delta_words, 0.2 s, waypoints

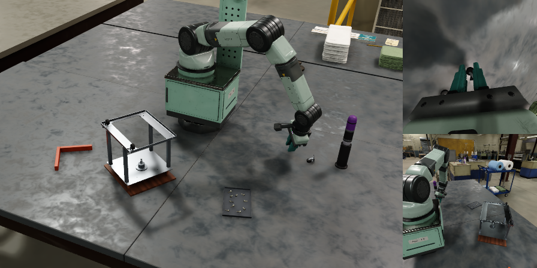R 394 989 1531, -8 89 45, -20 -45 87, 19. Camera 1026, 2 53 85, 100 -4 0

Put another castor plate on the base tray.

R left 20 up 3 away 4 tipaway 9 cw 23 tipleft 23 close 3
